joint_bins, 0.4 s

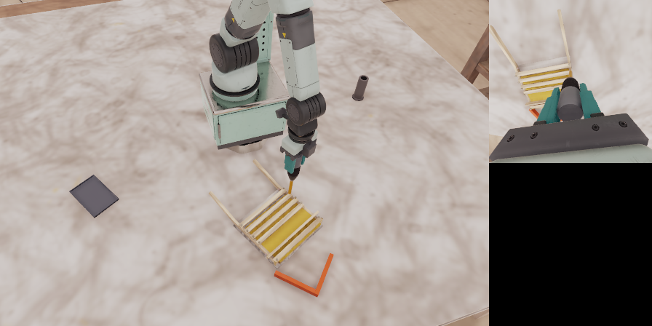R joints -14 24 1 134 -1 24 -10, 327 54 193, -2 0 -100, -44 90 0, 36. Camera 901 -280 1010, -59 19 -78, 30 95 0

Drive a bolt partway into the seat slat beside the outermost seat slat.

128 126 128 128 128 131 128 1
